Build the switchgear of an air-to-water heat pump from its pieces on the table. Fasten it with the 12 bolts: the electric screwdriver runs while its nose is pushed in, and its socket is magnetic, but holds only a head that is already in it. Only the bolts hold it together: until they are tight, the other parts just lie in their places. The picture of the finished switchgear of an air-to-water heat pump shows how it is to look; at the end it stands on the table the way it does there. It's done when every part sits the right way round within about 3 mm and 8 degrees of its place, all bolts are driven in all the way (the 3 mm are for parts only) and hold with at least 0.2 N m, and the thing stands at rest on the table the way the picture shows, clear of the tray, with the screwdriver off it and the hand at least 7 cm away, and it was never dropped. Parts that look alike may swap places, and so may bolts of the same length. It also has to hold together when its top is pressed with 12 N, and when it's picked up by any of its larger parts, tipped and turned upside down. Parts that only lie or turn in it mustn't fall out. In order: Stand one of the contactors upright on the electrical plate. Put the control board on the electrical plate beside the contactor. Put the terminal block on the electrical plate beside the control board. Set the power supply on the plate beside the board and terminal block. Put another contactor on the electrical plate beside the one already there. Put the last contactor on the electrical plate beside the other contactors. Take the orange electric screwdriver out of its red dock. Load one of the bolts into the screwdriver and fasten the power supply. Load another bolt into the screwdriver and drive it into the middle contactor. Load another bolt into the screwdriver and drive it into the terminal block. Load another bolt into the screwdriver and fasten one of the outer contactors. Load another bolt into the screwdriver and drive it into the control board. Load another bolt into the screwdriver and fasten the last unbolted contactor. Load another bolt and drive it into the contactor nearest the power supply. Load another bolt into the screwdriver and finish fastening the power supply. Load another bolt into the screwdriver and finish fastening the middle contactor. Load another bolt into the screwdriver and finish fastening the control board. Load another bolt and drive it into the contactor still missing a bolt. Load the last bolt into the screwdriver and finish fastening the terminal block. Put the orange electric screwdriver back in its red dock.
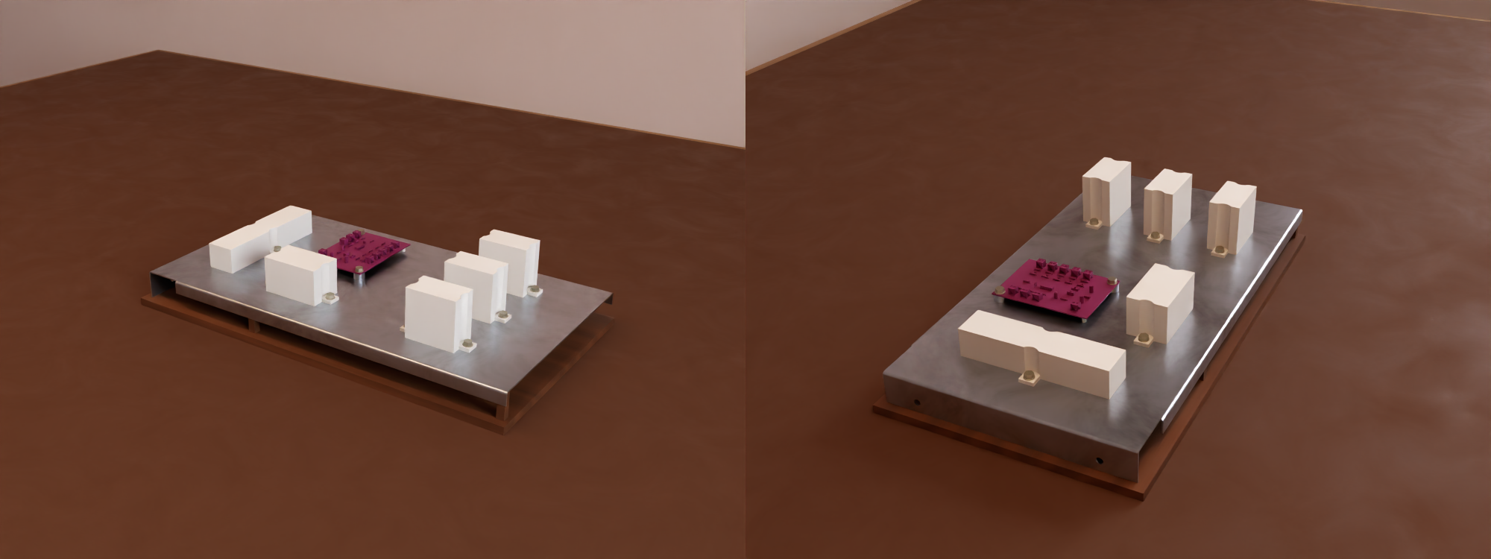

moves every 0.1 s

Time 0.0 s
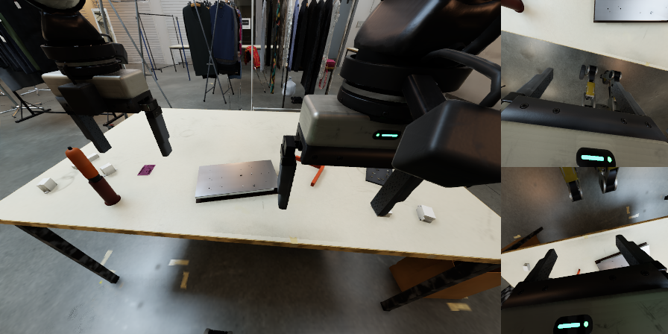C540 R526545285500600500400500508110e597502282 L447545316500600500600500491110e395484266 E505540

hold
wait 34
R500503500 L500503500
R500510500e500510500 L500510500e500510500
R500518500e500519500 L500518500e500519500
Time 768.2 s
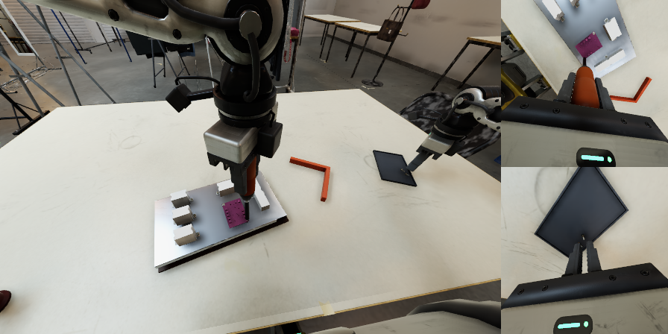C546 R629597343500600500577500563010e623537271 L499559298500600500545500589034e430487284 E492546

L500501500
hold
L500501500
hold
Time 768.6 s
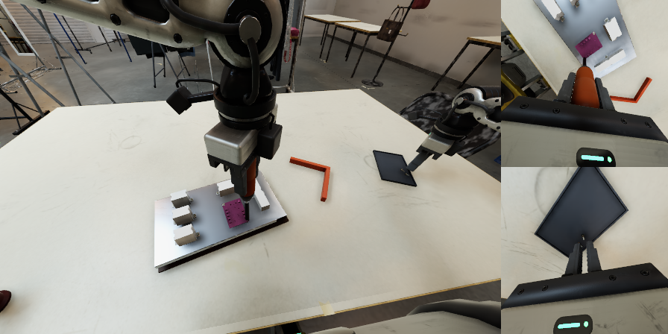C546 R629597343500600500577500563010e623537271 L499560298500600500545500589034e430487284 E492546

hold
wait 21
R499501501 L500501500
R498503502 L500505500
R497505504e498499505 L500507500
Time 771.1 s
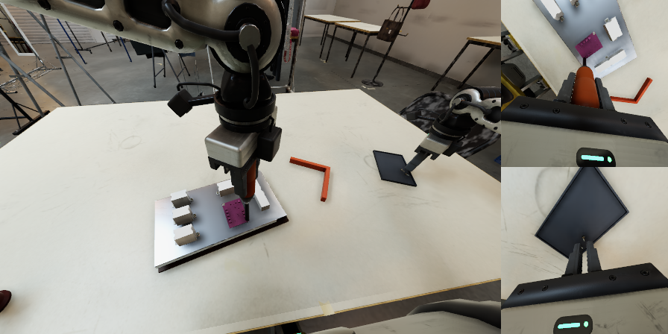C546 R628598344500600500577500563010e622538272 L499561298500600500545500589034e430487285 E492546

R496506506 L500508500
R496507506 L500507500
R497508505 L500506500
R498507503
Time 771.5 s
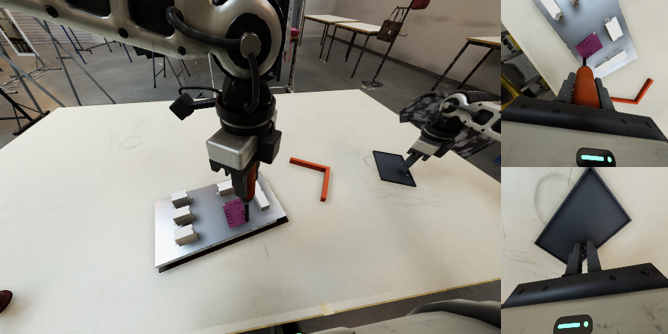C546 R627602347500600500577500563010e621538275 L499562298499600500545500589034e430488285 E492546

R499505501
R500504501
R500503501 L499506500
hold
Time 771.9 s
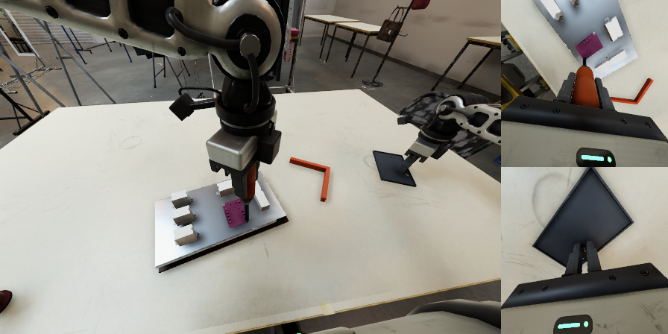C546 R627603347500600500577500563010e621539275 L499562298500600500545500589034e430488285 E492546

hold
R500500500500500500490 L500506500
hold
L500506500
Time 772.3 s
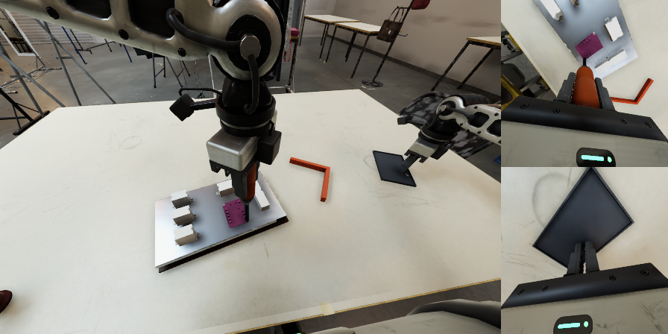C546 R627603347500600500577500563006e621539275 L499562298500600500545500589034e430488285 E492546

hold
hold
L500506500
hold
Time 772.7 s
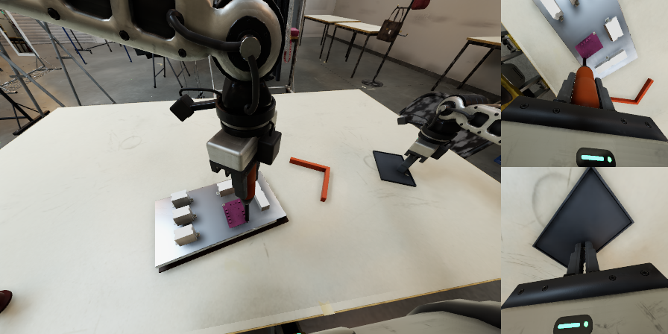C546 R627603347500600500577500563006e621539275 L499562298499600500545500589034e430488285 E492546

R499500502 L500506500
R497499503
R496500505
R495500506
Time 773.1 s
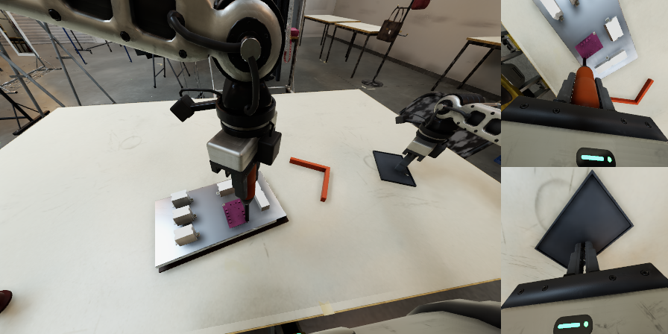C546 R625603348500600500577500563006e620539276 L499562298499600500545500589034e431488285 E492546

R495501506
R496501504
R497501502
R499500501500500500514
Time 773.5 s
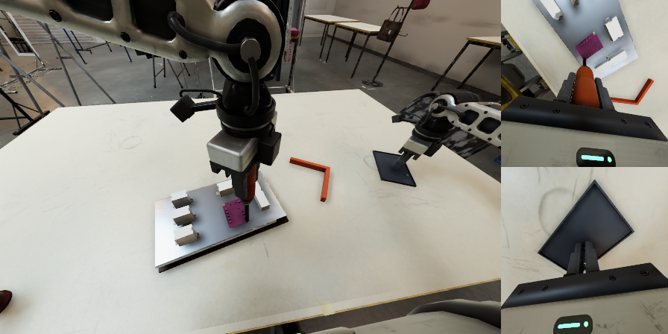C546 R624603349500600500577500563006e619540278 L499562298499600500545500589034e431488285 E492546

R500500500500500500503 L500505500
hold
hold
hold
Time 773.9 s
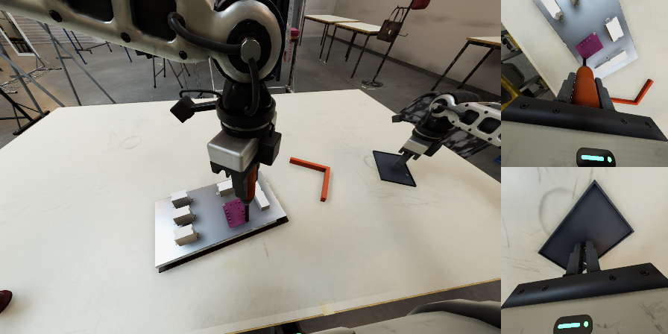C546 R624603349500600500577500563008e619540278 L499562298499600500545500590034e431488285 E492546

R501501499
R502501498
R503501496
R503500495
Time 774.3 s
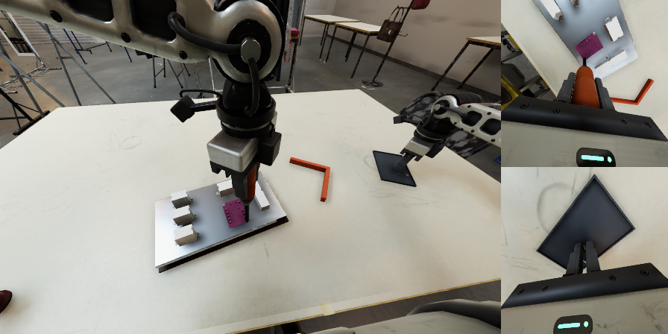C546 R625603348500600500577500563008e620540277 L499562298499600500545500589034e431488285 E492546

R504500495
R504501496
R503502498
R501502499
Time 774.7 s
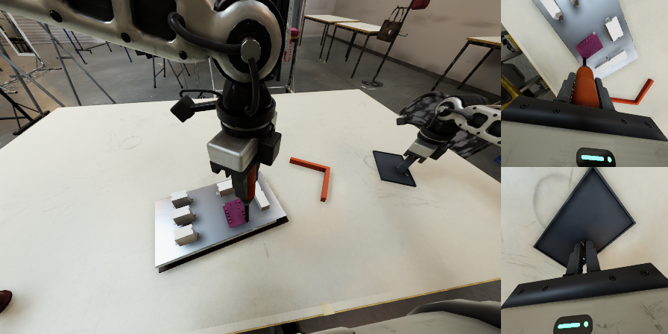C546 R626603347500600501577500563008e621539275 L499563298499600500545500589034e431488285 E492546

R501502499
hold
hold
R501502500499500500492
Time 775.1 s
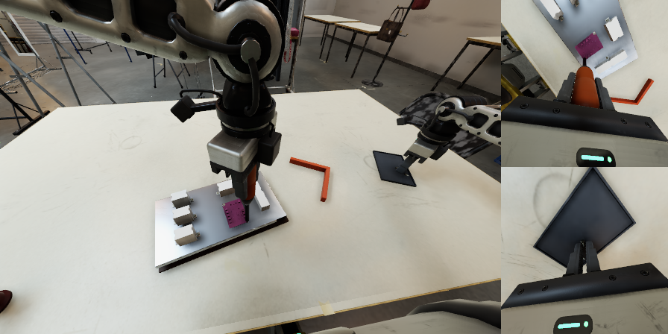C546 R626603346500600501577500563005e621539275 L499563298500600500545500589034e431488286 E492546

hold
hold
hold
hold
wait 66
